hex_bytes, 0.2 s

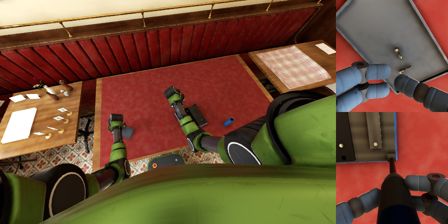R 79 833 474, -2 100 -2, -88 -2 -47, 18, tips 0 -17 126, 12 21 130, -12 16 129. L -403 939 305, 4 98 19, -84 14 -53, 4, tips 0 11 129, 12 -10 131, -12 -9 131. Base. Camera 1738, 0 89 45, 100 0 0

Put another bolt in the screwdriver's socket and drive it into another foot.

800800800800800800F9380080080080080080080080080080B80F7F78F66AF536F6E800800800800800800800800800800800800
